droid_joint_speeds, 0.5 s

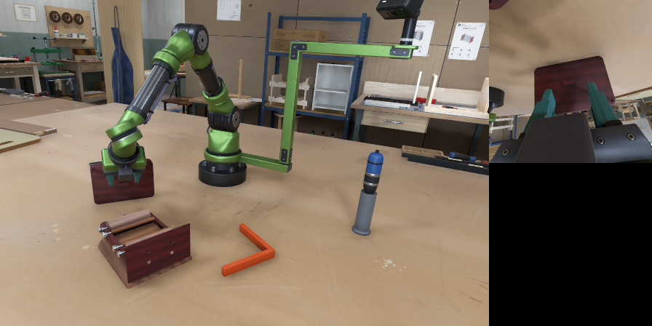R joints -2 35 -1 98 -60 96 -63, 349 -106 101, -44 -52 -73, 76 -64 1, 54. Camera 928 512 450, -85 -39 -35, -44 90 5

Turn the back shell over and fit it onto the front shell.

[0.00, 0.00, 0.00, 0.00, 0.00, 0.01, -0.01, 0.33]
